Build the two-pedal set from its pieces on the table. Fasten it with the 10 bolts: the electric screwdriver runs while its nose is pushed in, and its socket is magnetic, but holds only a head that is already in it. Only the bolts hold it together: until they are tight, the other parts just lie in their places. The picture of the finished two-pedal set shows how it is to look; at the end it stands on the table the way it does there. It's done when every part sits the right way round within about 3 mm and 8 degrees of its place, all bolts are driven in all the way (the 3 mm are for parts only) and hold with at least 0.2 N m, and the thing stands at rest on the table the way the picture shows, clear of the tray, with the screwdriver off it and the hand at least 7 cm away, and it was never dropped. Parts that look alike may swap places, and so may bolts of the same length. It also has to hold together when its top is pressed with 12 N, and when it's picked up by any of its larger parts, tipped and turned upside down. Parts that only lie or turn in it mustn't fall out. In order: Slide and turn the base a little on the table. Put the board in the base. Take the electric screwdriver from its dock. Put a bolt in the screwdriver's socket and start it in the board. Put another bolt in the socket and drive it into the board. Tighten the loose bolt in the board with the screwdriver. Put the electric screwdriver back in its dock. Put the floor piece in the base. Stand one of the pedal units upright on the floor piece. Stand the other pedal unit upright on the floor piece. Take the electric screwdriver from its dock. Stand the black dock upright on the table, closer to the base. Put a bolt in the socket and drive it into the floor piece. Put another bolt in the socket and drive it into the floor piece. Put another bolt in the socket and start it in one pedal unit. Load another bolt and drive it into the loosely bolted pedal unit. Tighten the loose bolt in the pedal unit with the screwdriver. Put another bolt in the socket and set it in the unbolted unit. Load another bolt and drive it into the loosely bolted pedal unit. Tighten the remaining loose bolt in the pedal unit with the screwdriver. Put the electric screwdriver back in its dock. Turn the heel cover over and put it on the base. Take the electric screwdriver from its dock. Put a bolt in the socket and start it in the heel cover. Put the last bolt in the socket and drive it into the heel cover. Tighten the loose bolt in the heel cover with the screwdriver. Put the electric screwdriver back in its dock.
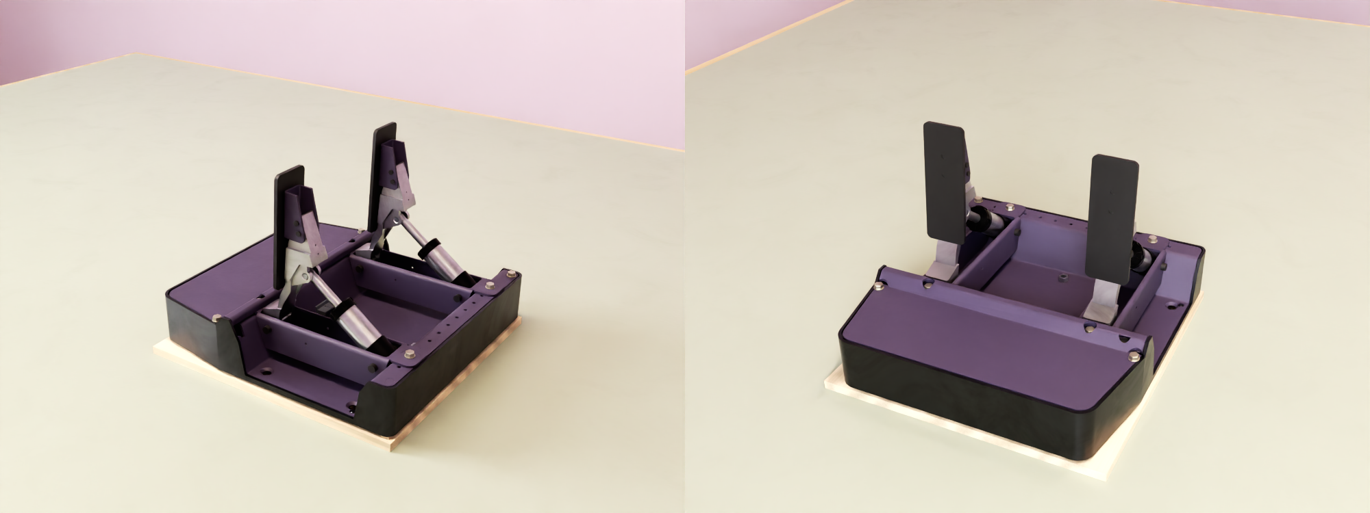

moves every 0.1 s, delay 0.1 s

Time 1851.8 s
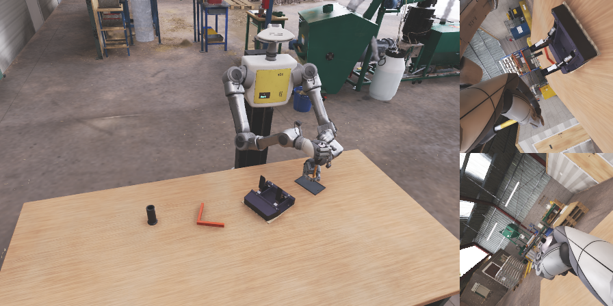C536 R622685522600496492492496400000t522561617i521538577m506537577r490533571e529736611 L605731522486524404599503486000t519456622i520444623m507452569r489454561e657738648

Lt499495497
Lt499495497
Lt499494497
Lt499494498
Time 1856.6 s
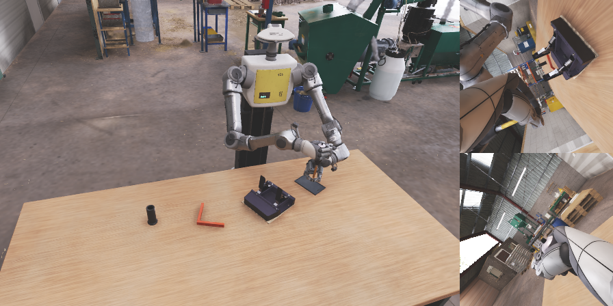C536 R622685524600496509508496400000t522561617i521538577m506537577r490533571e514729601 L605731522470523407595503470000t519456622i520444623m507452569r489454561e662732644

Lt498495497
Lt498495497
Ri502511483 L500498501t498494497
L500496501t498494498
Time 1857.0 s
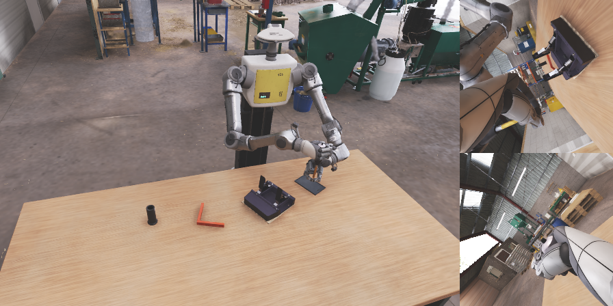C536 R622685524600496509508496400000t522561617i521538577m506537577r490533571e514729601 L605731522470523407595503470000t519456622i520444623m507452569r489454561e662732644

L500493501t498494498
L500492501t498494497
L500493501t498495497
L500495502t498495497
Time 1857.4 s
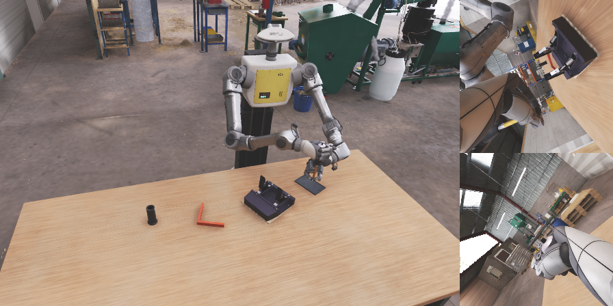C536 R622685524600496509508496400000t522561617i521538577m506537577r490533571e514729601 L606729522470523407595503470000t519455622i520444623m507452569r489454561e662731644

Lt498494497
Lt498494498
L499499501t498494498
Lt498494497
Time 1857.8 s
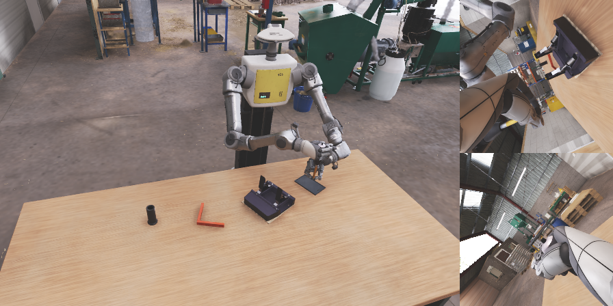C536 R622685524600496509508496400000t522561617i521538577m506537577r490533571e514729601 L606728522470523407595503470000t519456622i520444623m507452569r489454561e663731644

Lt498495497
Lt498495497
Lt498494497
Ri501512484 L499498501t498494498
